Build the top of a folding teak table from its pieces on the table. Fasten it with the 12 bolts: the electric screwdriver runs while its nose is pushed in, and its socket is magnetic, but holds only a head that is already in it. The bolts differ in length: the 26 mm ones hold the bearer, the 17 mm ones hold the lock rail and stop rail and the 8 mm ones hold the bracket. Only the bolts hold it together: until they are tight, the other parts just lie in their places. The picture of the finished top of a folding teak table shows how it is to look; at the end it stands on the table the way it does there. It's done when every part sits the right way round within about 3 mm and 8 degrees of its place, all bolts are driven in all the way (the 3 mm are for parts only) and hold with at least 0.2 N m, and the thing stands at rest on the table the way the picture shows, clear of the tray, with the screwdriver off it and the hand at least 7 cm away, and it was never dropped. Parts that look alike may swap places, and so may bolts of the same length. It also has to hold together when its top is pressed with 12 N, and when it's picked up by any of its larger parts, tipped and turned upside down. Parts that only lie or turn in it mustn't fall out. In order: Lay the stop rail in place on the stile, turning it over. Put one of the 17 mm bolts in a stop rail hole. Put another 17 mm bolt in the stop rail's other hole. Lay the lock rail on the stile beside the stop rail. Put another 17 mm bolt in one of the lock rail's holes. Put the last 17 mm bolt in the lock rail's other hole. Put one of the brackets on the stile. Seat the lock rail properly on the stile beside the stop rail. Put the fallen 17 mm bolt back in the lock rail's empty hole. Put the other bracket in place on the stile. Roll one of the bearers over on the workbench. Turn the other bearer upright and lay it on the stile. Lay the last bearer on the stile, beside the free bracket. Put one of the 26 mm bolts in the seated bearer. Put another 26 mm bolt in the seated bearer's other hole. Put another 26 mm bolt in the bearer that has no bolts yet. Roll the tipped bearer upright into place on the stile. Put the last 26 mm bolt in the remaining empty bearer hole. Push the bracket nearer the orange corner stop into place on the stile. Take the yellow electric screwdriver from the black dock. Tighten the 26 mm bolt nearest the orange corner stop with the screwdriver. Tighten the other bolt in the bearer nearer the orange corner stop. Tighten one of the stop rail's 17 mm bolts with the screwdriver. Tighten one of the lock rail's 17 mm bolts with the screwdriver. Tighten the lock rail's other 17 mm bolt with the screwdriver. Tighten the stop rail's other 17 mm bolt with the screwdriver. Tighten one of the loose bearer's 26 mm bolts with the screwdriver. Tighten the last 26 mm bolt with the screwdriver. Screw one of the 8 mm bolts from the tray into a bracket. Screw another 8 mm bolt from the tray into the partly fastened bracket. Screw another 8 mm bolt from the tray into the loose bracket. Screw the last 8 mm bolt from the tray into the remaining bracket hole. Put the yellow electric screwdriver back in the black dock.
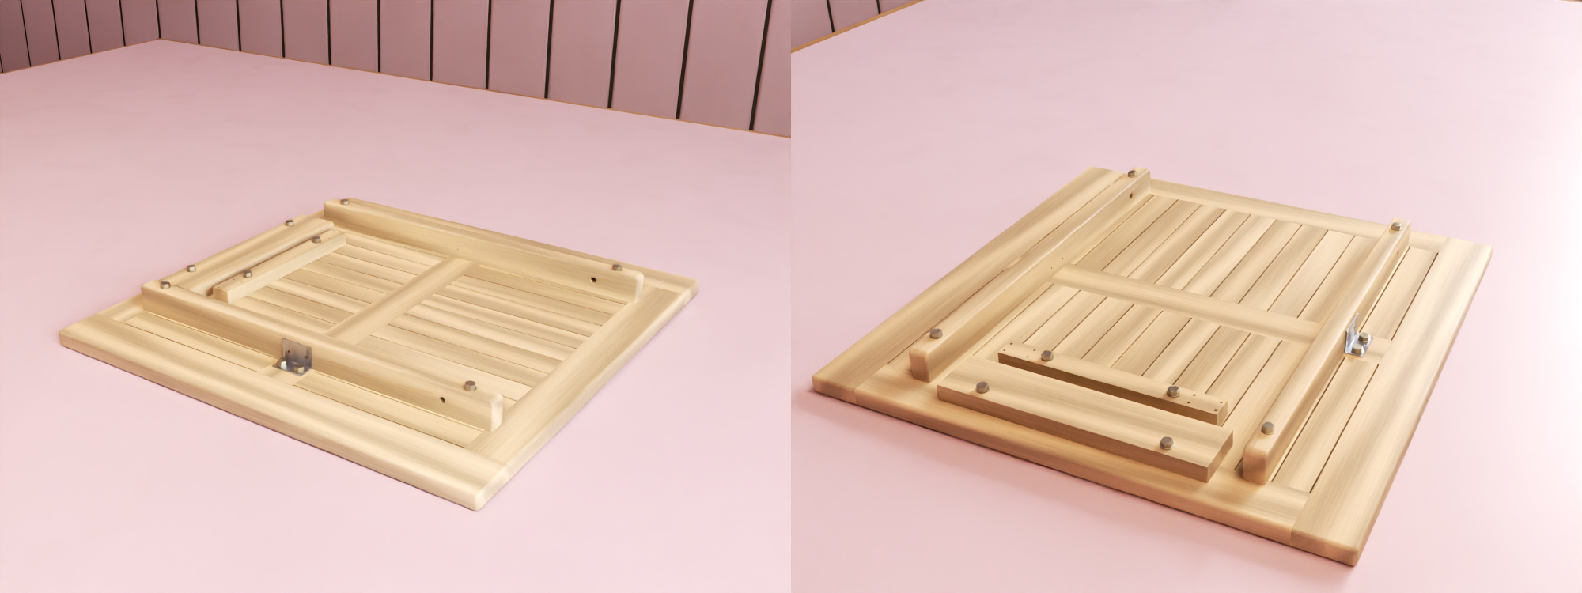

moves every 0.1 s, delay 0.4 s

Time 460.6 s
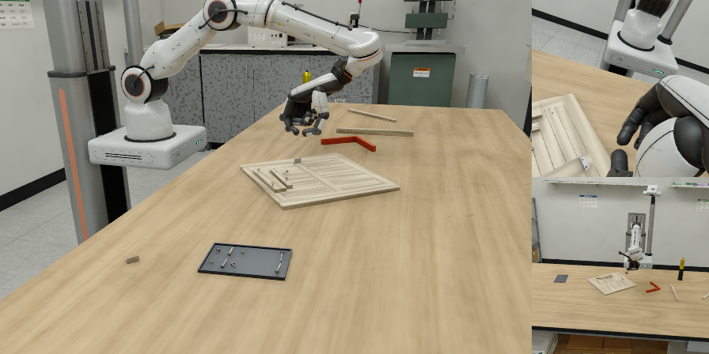C520 R522583558483596479415496552000t524552655i526582657m509561605r486557594l470556585e468498590

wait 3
Rt500499501i499501502
Rt500491509i497513513
Rt499469521i495537522
Rt499451521i494553517
Rt498449512i497546507
Rt500465501i501525499
Rt499482497
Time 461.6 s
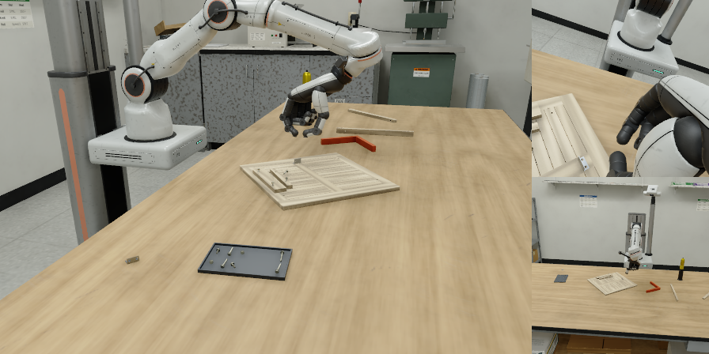C520 R522583558483596479415496552008t524547660i524590666m509561605r486557594l470556585e468498591

Rt499491497i502507498
hold
hold
Rt500505502i500495502
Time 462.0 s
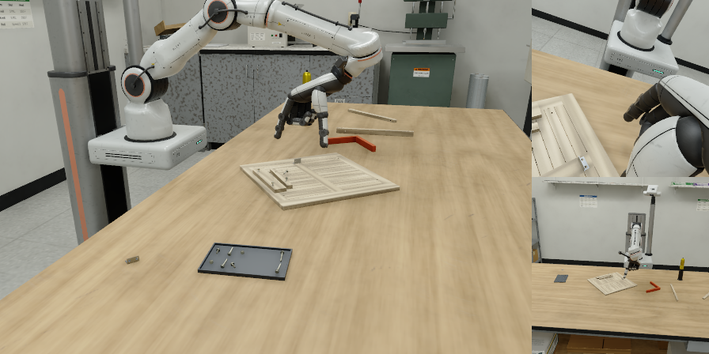C520 R522583558483596479415496552090t523491677i520643678m508562605r486557594l470556585e468498591

R498499497500501499500t500502501i500498501
R496499493501503499500
R494499486501506498500
R492500480502509497500
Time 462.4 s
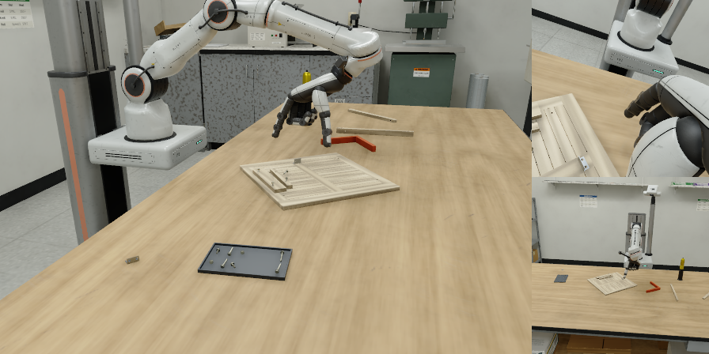C520 R522583558483596479415496552099t521485675i522648676m509562605r486557594l470556585e468498591

R489500473503512496500
R487500468503515495500
R486500466503516494500
R487499466503515494500
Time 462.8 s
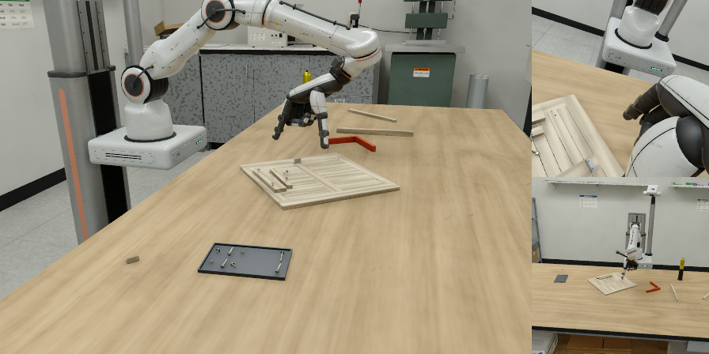C520 R520583554484597481418498558095t521487676i522644678m508562605r486557594l470556585e467498588

R487499467503515494500
R486500467503515495500
R486500466503515495500
R486500466503515494500
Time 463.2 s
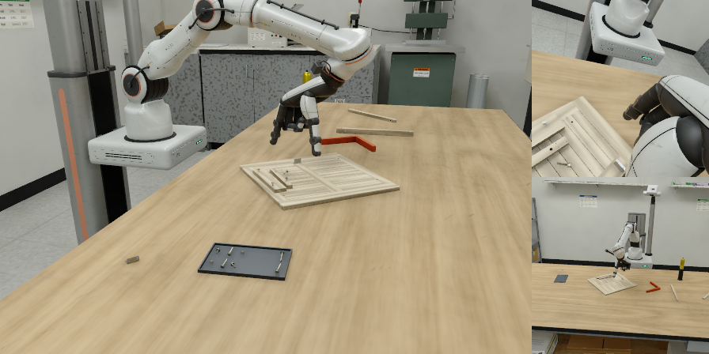C520 R516584543487598488431500573095t521487676i522644678m508562605r486557594l470556585e463498579

R487500469502514494500
R489500475502511496500
R492499481501508497500
R494499487500506497500
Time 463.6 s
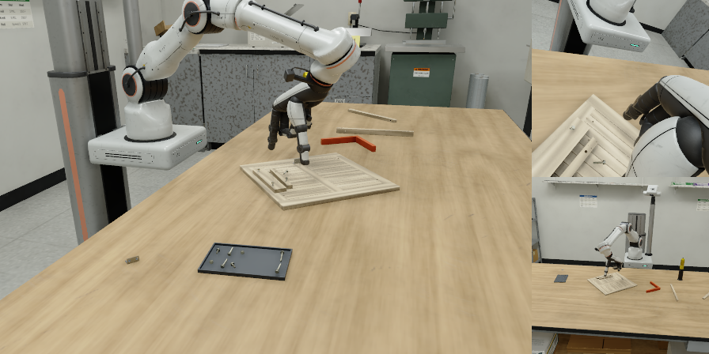C520 R511584528492600496450500587095t521487676i522644678m508562605r486557594l470556585e457500568

R497498493
hold
R499499501500500500500
hold
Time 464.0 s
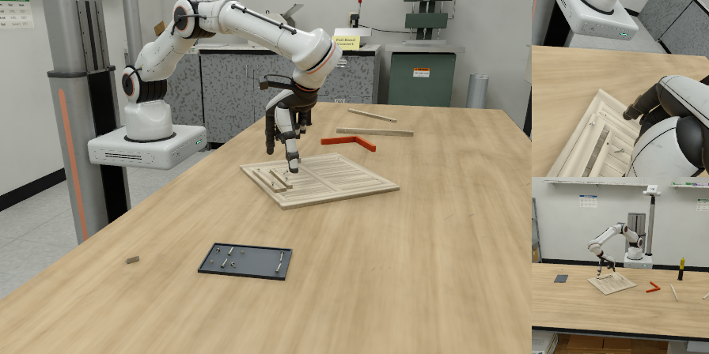C520 R506584516499600500468499595095t521487676i522644678m508562605r486557594l470556585e452502560

hold
hold
hold
hold
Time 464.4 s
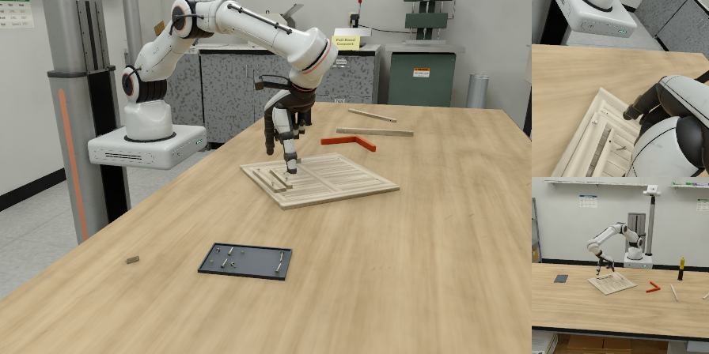C520 R505584515500600500469499595095t521487676i522644678m508562605r486557594l470556585e451502559

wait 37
R500501501
R500508501
R499515501499501500500
R499516500
R499513501
R499511501
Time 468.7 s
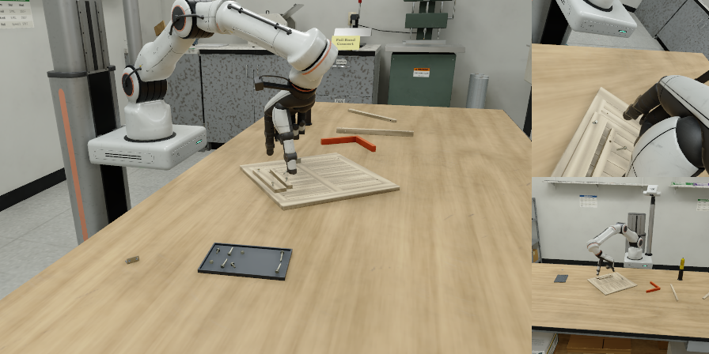C520 R506585515500600500469500595095t521487676i522644678m508562605r486557594l470556585e451502559

R499509501
R500505500
hold
hold
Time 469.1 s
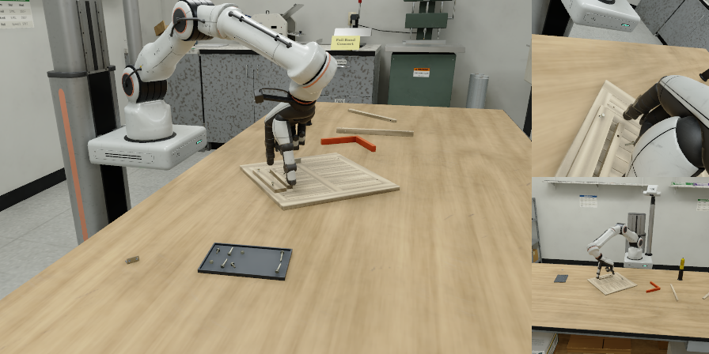C520 R505592515499600500470500595095t521487676i522644678m508562605r486557594l470556585e452504559

R499499501
hold
hold
hold
R499501501
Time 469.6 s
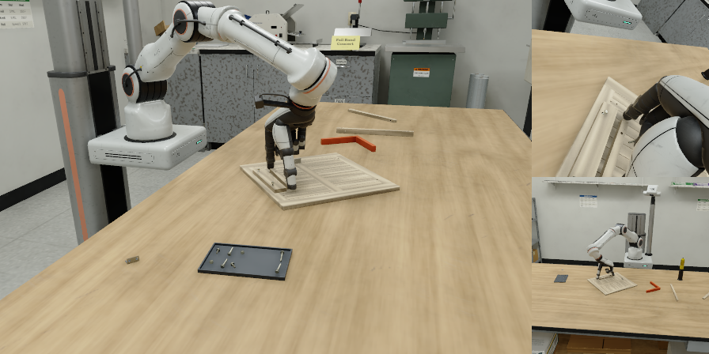C520 R506594515500600500470500595095t521487676i522644678m508562605r486557594l470556585e452504558

R499502501
R499502501
R500501501
R500501501
R499502501i500503499
R499499501
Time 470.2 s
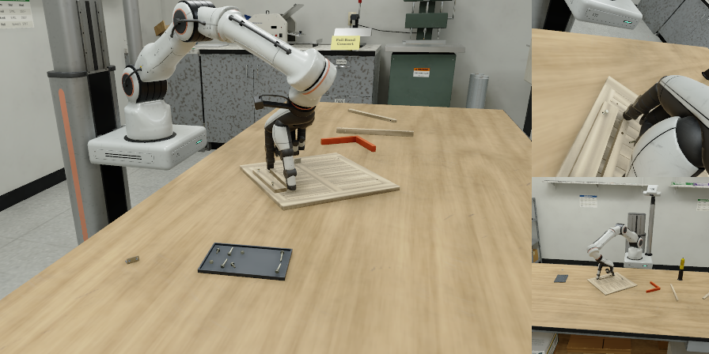C520 R506595515500600500470500595095t521487676i522644678m508562605r486557594l470556585e452504558

hold
Ri500504499
hold
hold
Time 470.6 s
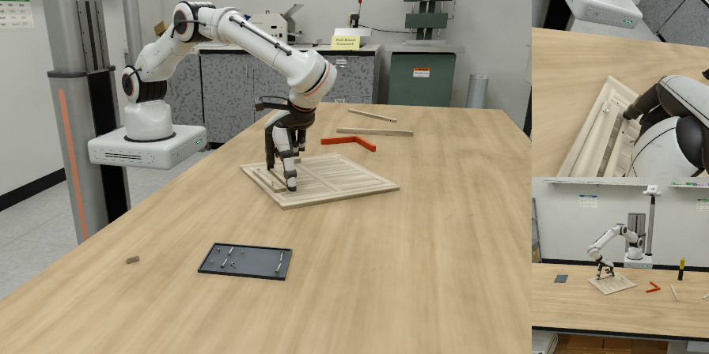C520 R506595515500600500470500595095t521487676i522644678m508562605r486557594l470556585e452505558

hold
Ri500499500
R500498500i500498501
Rt500507501i500491502
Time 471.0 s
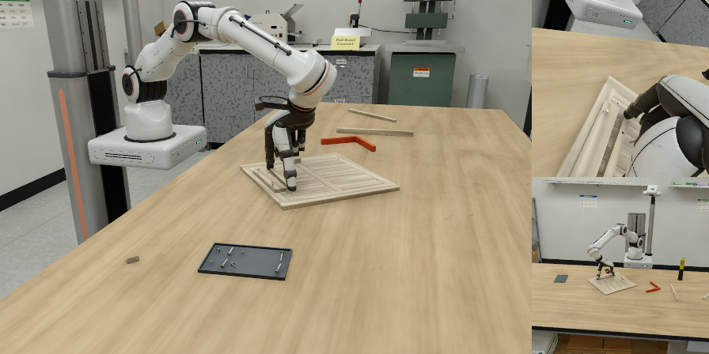C520 R506595515500600500470500595097t521487676i522647677m508562605r486557594l470556585e452504558

Rt500508501i500490502
Ri500492501
Rt500501500i500498500
Rt500503501i500498501m500500498r500500498l500500498
Rm500500496r500500497l500500497
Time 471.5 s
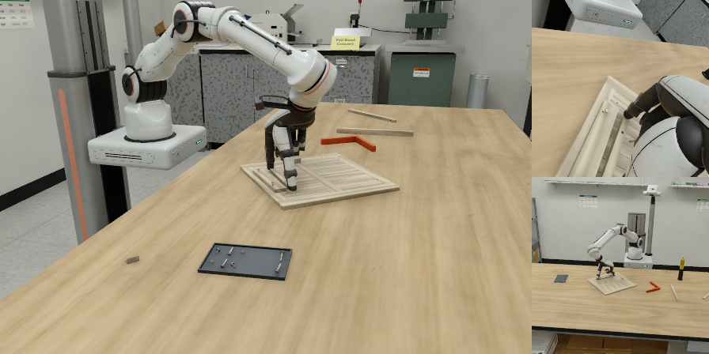C520 R506595515500600500470500595094t522488676i522645677m508562605r486557594l470556585e452505558

Rt500505501i500496501r500500496l500501497
Rm500500497l500501498
hold
Rr499501499l501500499
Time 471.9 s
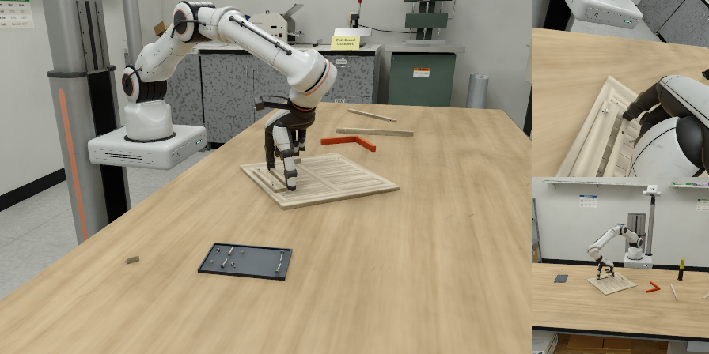C520 R506595515500600500470500595089t522491676i522641678m508562605r486557593l470556584e452505558

Rm500500499
hold
hold
hold
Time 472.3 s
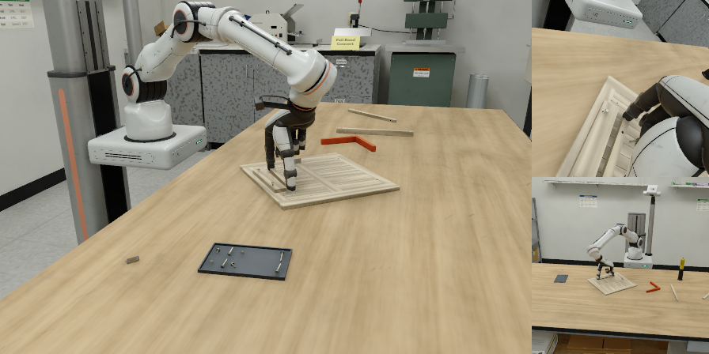C520 R506595515500600500470500595088t522492677i522641678m509562601r486557590l470557581e452505558

hold
hold
hold
hold
hold
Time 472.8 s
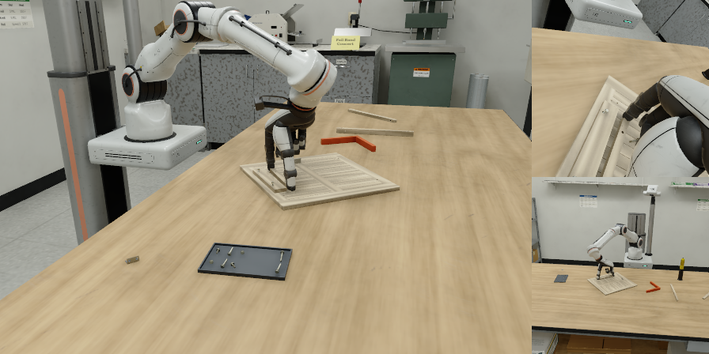C520 R506595515500600500470500595088t522492677i522641678m509562600r486558589l470557581e452505558

hold
hold
hold
hold
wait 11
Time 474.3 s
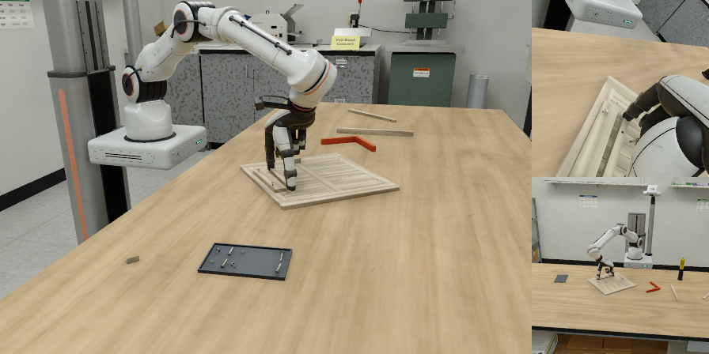C520 R506595515500600500470500595088t522492677i522641678m509562600r486558589l470557581e452505558

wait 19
R500498501501500500500
R500498500502500501500
R499498500502500501500
R499498500501499500500
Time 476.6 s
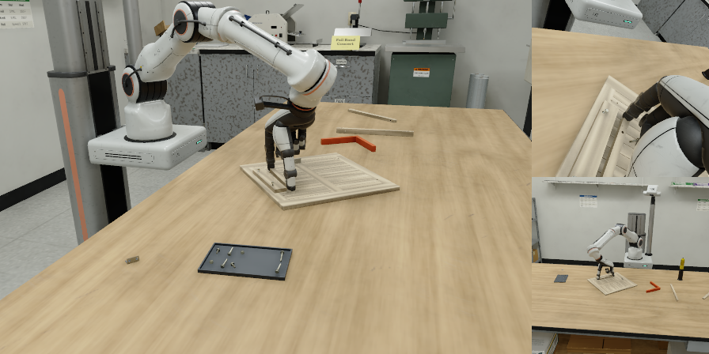C520 R506595515500600500470500595088t522492677i522641678m509562600r486558589l470557581e452505558

R499498500500498500500i500496501
R498499500500497500500
R498499500500496500500
R498499500500497500500
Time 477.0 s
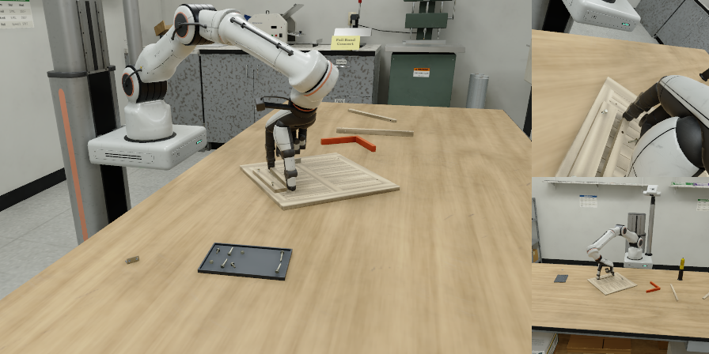C520 R506595515499600502470498595088t522492677i522641678m509562600r486558589l470557581e453506557

hold
hold
hold
hold
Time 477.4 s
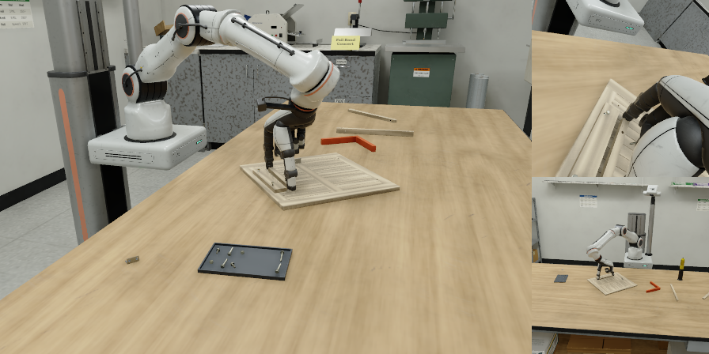C520 R505594515499600502466498594088t522492677i522641678m509562600r486558589l470557581e453507557

hold
hold
hold
hold
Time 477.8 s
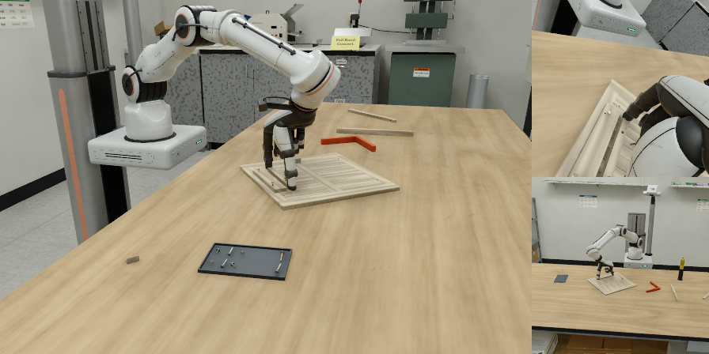C520 R505594515499600502465497594088t522492677i522641678m509562600r486558589l470557581e453507557

hold
hold
hold
hold
